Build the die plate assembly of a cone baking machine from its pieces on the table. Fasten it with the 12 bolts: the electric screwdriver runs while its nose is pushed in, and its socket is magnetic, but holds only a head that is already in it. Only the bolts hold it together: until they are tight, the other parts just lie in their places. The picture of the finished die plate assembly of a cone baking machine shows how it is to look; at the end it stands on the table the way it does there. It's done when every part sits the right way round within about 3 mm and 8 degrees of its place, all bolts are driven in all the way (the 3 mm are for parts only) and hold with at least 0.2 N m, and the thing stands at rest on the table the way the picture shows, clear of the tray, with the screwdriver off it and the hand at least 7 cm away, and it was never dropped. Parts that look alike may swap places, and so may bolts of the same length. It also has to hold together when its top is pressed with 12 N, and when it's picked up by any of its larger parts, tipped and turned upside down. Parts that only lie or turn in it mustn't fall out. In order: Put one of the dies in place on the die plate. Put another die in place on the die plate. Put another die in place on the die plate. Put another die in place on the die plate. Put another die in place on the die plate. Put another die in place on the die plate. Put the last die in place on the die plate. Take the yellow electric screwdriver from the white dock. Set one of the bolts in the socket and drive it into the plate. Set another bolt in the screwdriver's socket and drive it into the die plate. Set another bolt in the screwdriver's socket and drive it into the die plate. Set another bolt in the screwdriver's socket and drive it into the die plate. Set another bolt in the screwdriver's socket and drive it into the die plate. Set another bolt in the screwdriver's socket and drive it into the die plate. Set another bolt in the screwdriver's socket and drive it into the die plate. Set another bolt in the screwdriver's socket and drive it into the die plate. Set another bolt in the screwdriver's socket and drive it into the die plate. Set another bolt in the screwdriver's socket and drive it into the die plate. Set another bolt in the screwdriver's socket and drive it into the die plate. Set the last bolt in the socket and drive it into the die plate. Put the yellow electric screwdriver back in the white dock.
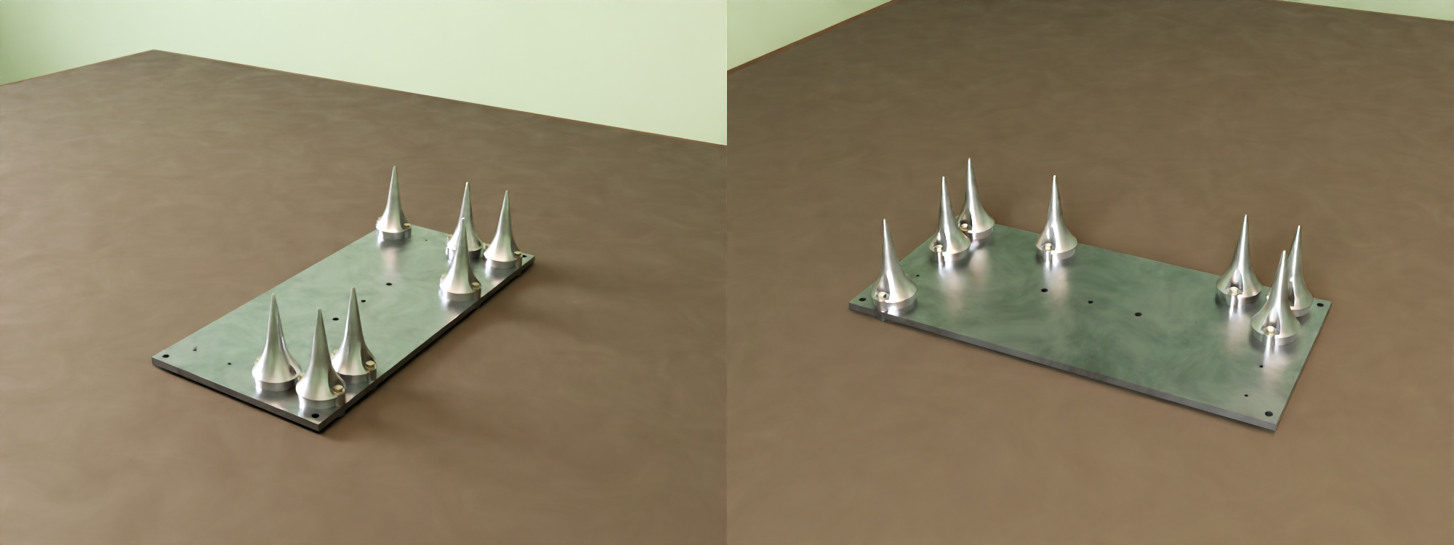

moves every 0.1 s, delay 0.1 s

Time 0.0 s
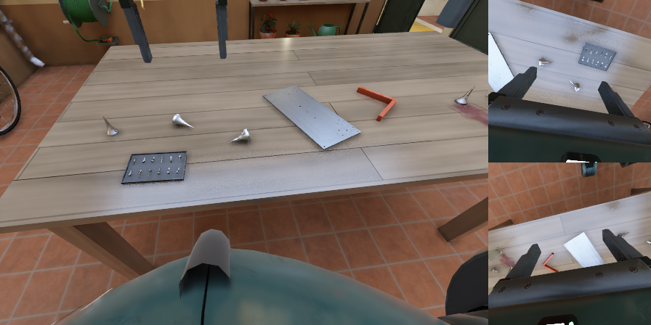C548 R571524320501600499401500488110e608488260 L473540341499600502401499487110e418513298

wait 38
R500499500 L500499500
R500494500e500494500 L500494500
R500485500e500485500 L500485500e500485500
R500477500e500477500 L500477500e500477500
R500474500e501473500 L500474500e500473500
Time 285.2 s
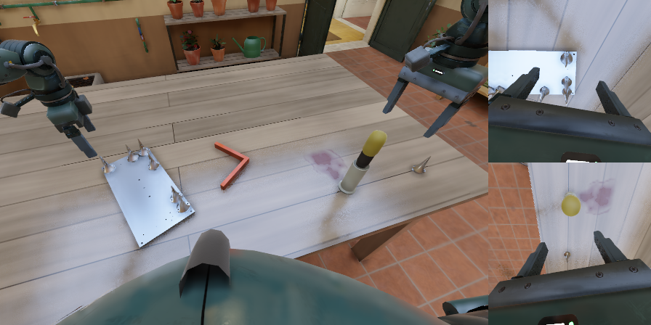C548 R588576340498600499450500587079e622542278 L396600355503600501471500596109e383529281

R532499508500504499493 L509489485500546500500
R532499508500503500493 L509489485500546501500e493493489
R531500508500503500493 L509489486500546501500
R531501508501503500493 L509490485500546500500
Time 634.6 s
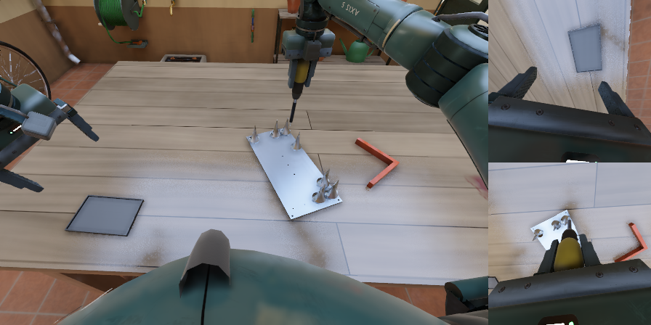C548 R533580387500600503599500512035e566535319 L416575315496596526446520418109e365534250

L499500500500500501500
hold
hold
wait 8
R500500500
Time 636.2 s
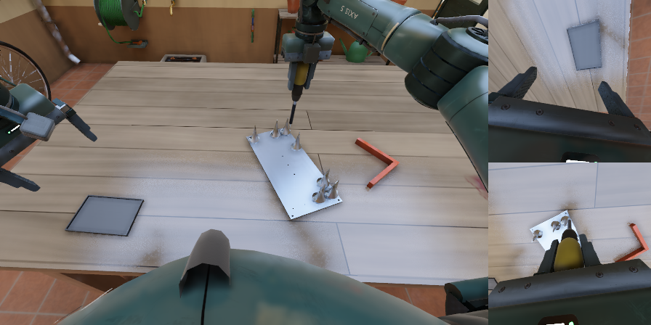C548 R533582387500600503599500512035e567536319 L415575315494596526446519418109e365534250

R499503500
R499503500
R499503500
R500503499
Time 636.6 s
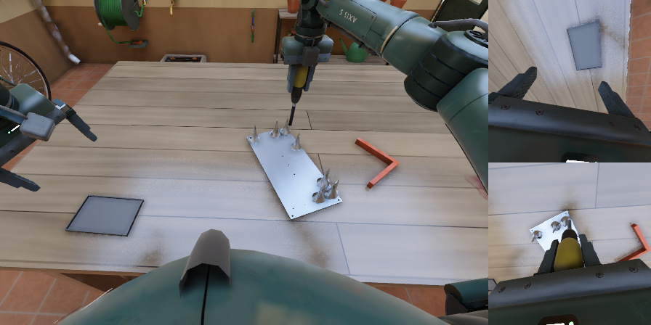C548 R533583387500600503599500512035e567536319 L415575315494596526446519418109e365534250

R500504500
R500504500
R499504500
R499505500
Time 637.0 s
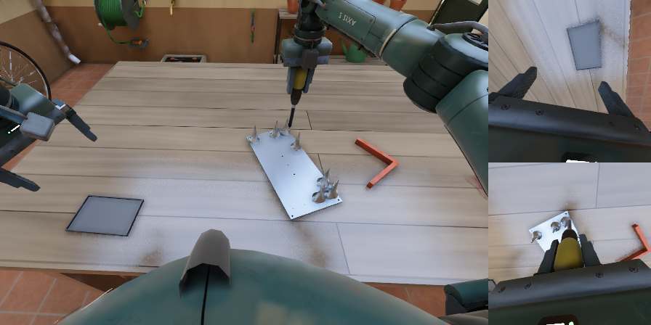C548 R533584387500600503599500512035e567537319 L415575315494596526446519418109e365534250

R500505500 L500500500
R500505500
hold
hold
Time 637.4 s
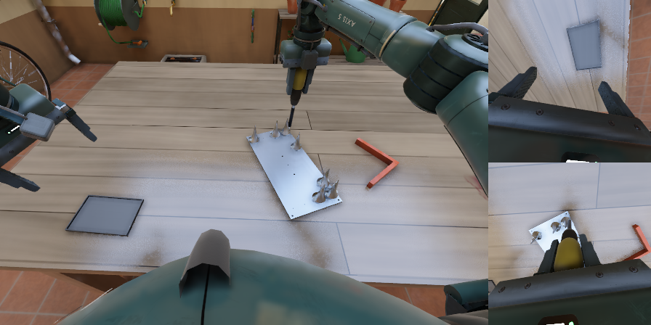C548 R532585387500600503599500512035e567537319 L415575315495596526446519418109e365534250

hold
hold
hold
hold
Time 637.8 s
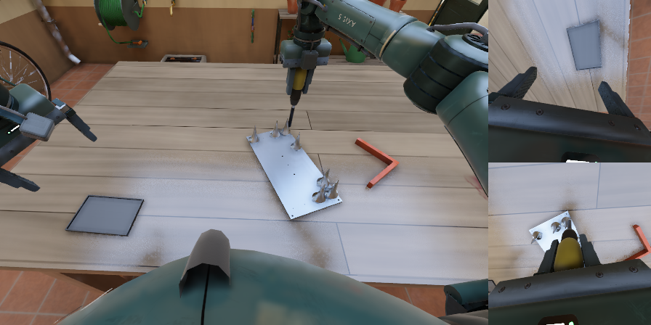C548 R532585387500600503599500512035e567537319 L415575315495596526446519418109e365534250

R501505500
hold
hold
hold
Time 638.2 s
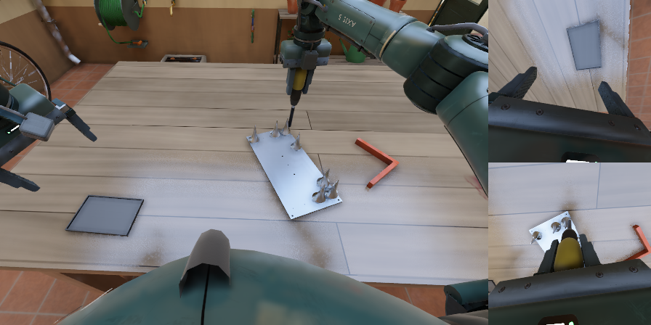C548 R532585387500600503599500512035e567538319 L415575315494596526446519418109e365534250

R501505500
hold
hold
R501506500
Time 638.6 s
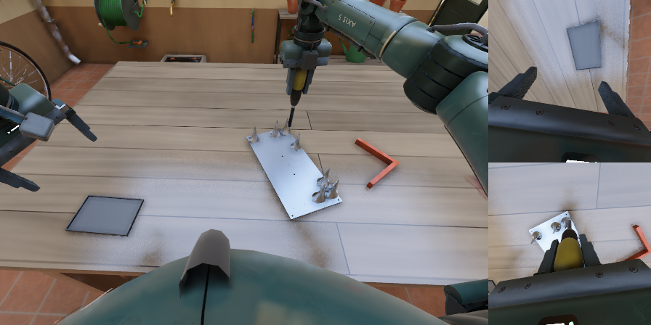C548 R532585387499600503599500512035e567538319 L415575315495596526446519418109e365534250

hold
R500505500
R500505499
hold
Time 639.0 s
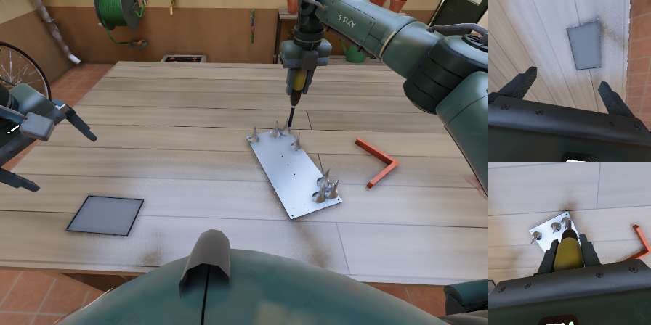C548 R532585387500600503599500512035e567538319 L415575315495596526446519418109e365534250

hold
R501505498
hold
R502506499
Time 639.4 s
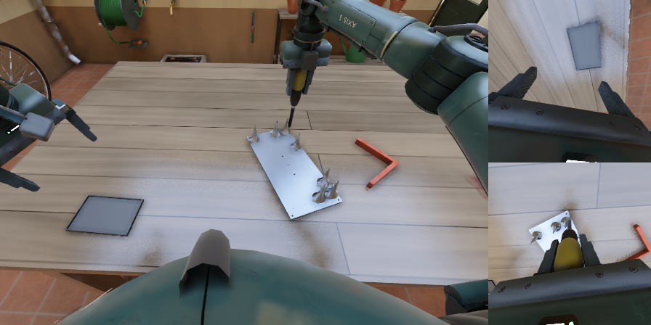C548 R532585386500600503599500512035e568538319 L415575315495596526446519418109e365534250

hold
R502505501
R502501501
R501501500
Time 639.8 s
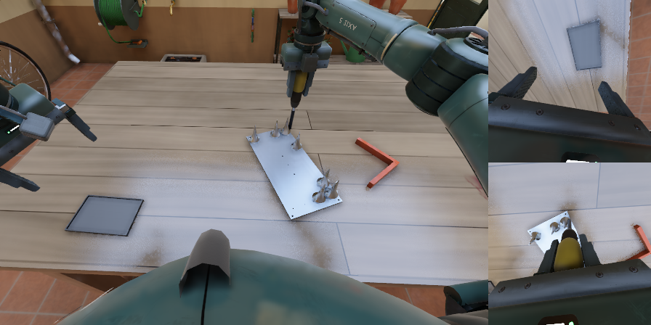C548 R533587386499600503599500512035e568538318 L415575315494596526446519418109e365534250

R500502501
R500503501
R500504501
R500505501
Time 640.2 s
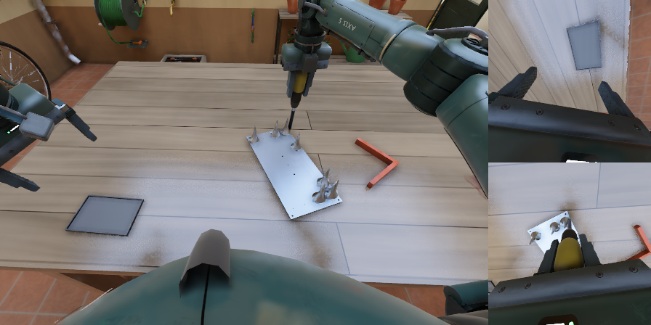C548 R533587386499600502599500512035e568538319 L415575315495596526446519418109e365534250

hold
hold
R500504500
R500505500
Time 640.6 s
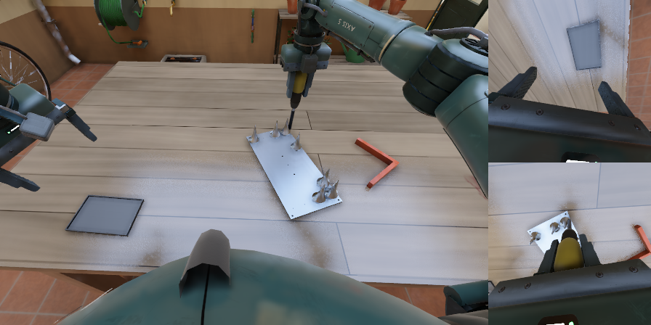C548 R533587386499600502599500512035e568539319 L415575315495596526446519418109e365534250

hold
hold
hold
hold
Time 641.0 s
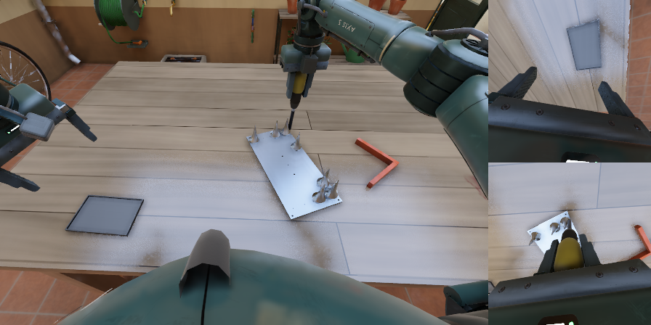C548 R533587386499600503599500512035e568539319 L415575315495596526446519418109e365534250

hold
hold
R500505500
hold
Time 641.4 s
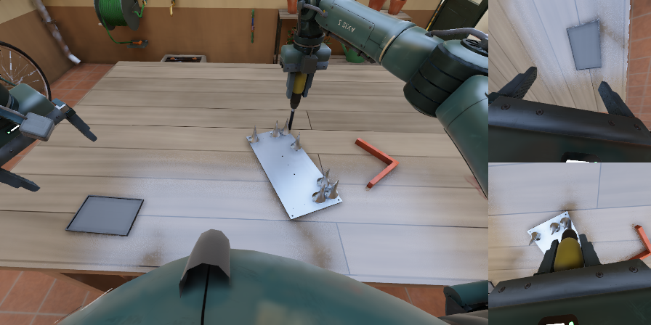C548 R533588386499600503599500512035e568539319 L415575315495596526446519418109e365534250

hold
hold
R500505500
hold
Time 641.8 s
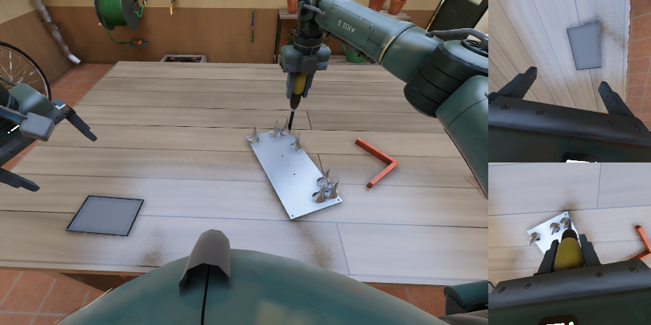C548 R533588386500600503599500512035e568539319 L415575315494596526446519418109e365534250

hold
hold
R500505500
hold
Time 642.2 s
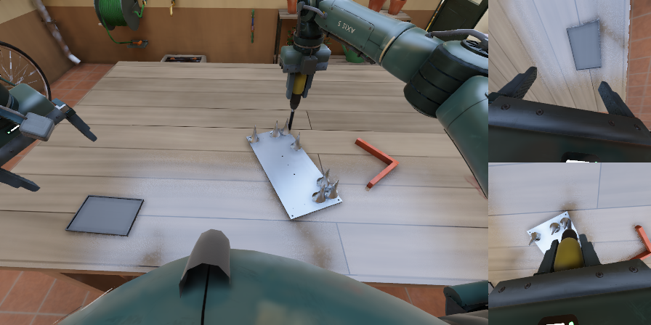C548 R533588386500600503599500512035e568539319 L415575315495596526446519418109e365534250

hold
R501505501
hold
hold
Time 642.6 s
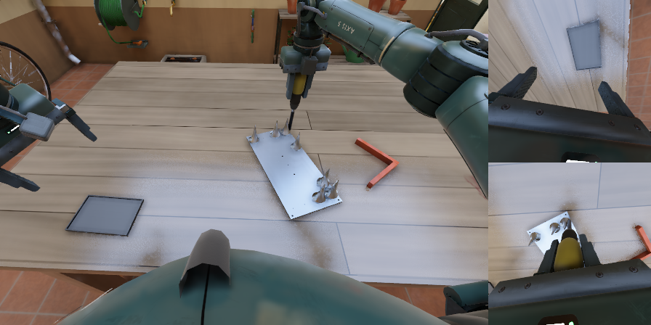C548 R533588387499600503599500512035e568539319 L415575315495596526446519418109e365534250

R500505500
hold
hold
hold
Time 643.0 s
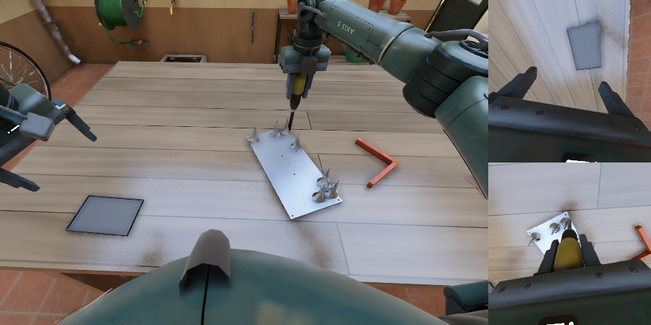C548 R533588386500600503599500512035e568539319 L415575315495596526446519418109e365534250

R500505500
hold
R500505500
hold
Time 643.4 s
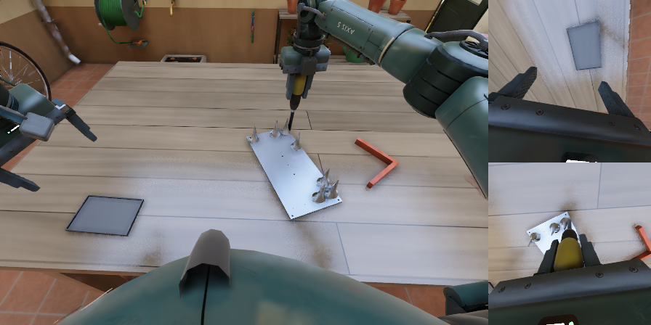C548 R533589386500600503599500512035e568539319 L415575315495596526446519418109e365534250

hold
hold
R500505501
hold
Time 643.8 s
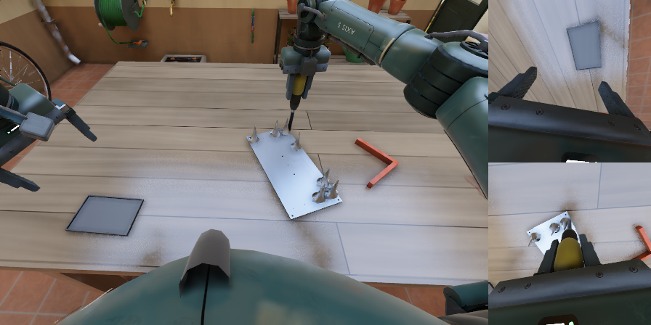C548 R533589386499600503599500512035e568539319 L415575315494596526446519418109e365534250

R500505500
hold
hold
hold
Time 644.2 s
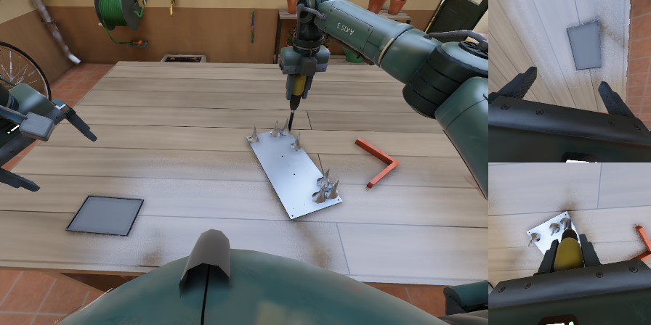C548 R533589386500600503599500512035e568539319 L415575315495596526446519418109e365534250

hold
R500505500
hold
R500505500
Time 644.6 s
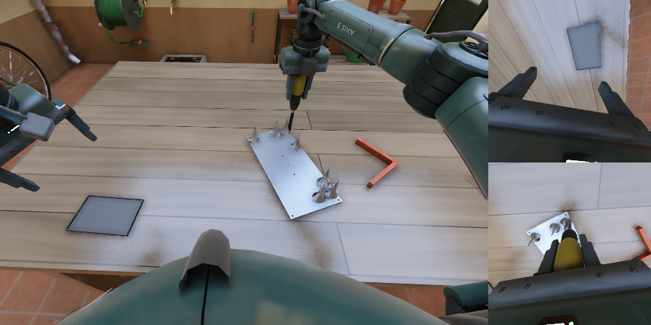C548 R533589386500600503599500513035e568540319 L415575315494596526446519418109e365534250

hold
hold
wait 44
R500501500
R500495500
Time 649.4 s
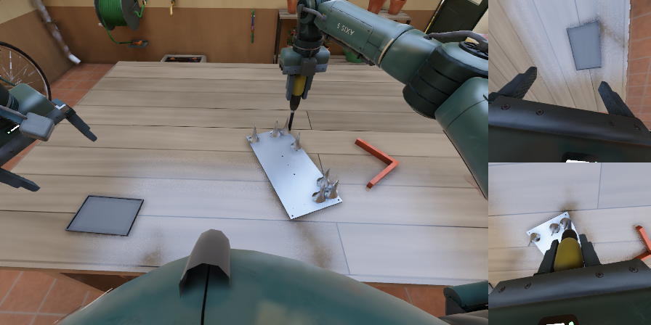C548 R533589386500600503599500512035e568540319 L415575315495596526446519418109e365534250

R501486500
R501475500
R499465500
R497464500
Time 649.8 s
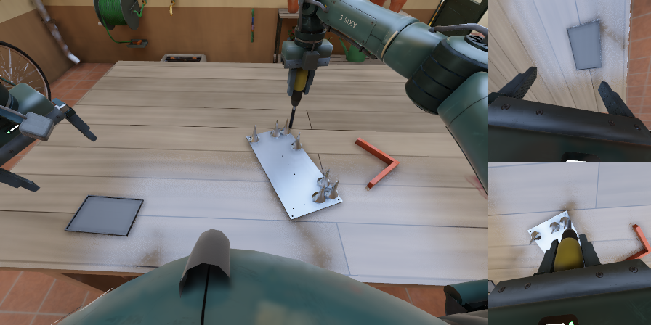C548 R533584386500600503599500512035e568537319 L415575315494596526446519418109e364534250

R498468500
R500474500
R500482500
R501488500
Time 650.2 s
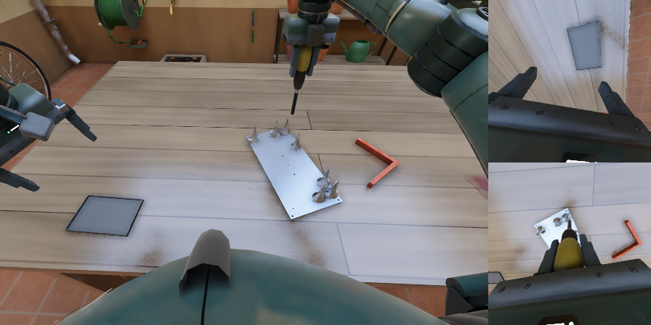C548 R532571386500600503599500512035e564530319 L415575315494596526446519418109e365534250

hold
hold
R500499500
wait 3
R499492500
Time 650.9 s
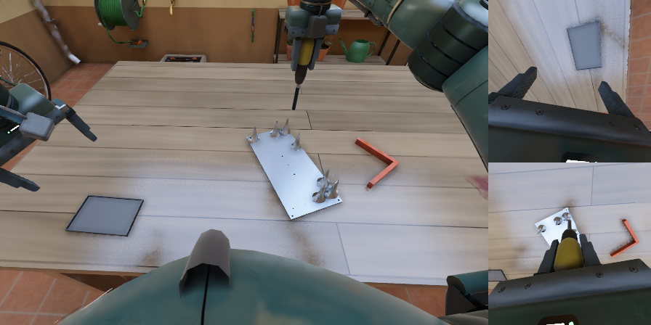C548 R533568386500600503599500512035e563528318 L415575315494596526446519418109e365534250

R499483499
R499483499
R500492499
hold
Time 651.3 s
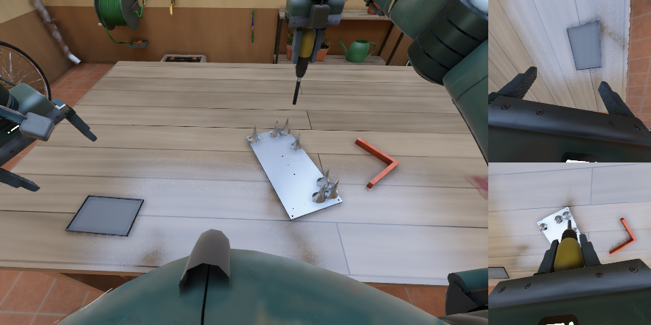C548 R532563386500600503599500512035e562526318 L415575315494596526446519418109e365534250

hold
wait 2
R500499500 B500500497
B499499488
B498497473
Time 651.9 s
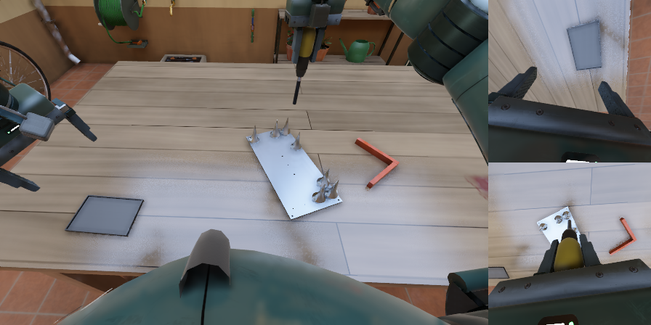C548 R532563386500600503599500512035e562526318 L415575315495596526446519418109e365534251

B497495457
B496493444
B495493435
B495492429
